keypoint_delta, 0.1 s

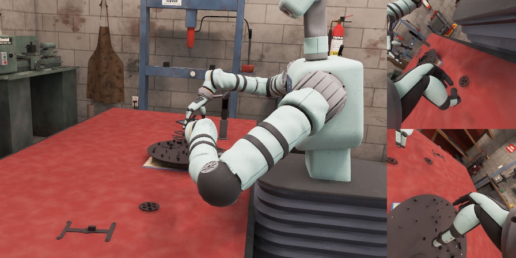R 22 346 1403, 0 100 0, -82 0 -57, 61, tips 13 -10 103, 13 89 104, 5 37 63. L 70 439 1071, -1 100 0, -25 0 -97, 3, tips 15 -27 89, 15 -49 90, 5 -36 62. Base. Camera 501, 1 25 97, 100 -5 0

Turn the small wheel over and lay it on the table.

R500500500496501497503501503t500499501m500500500 L516512522497501497504501504t500501501i499496502m500500501 B500500500
